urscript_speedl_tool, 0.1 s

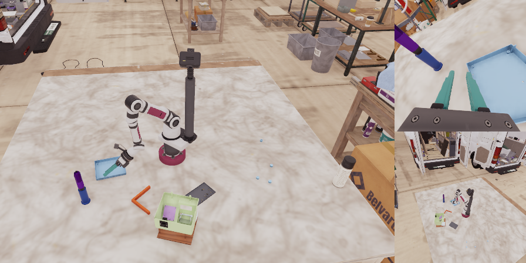R -470 1223 1132, -75 59 -29, -1 43 90, 29. Camera 1292, 2 63 78, 100 -3 0

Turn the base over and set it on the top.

speedl(in_tool([0.012, 0.031, 0.013, -0.05, 0.44, -0.57]), a=5)
rq_move(172)
